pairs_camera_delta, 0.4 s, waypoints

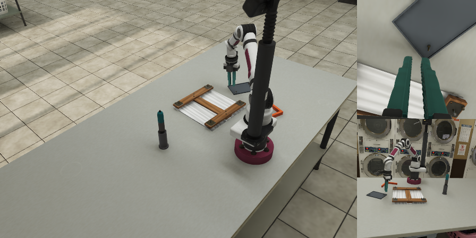R 304 -202 1691, 12 77 62, 87 22 -44, 13. Camera 975, -5 -78 -62

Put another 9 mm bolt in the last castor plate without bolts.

position x=+31 y=+1 z=+8 rotation rx=+0.1 ry=+0.2 rz=+5.5
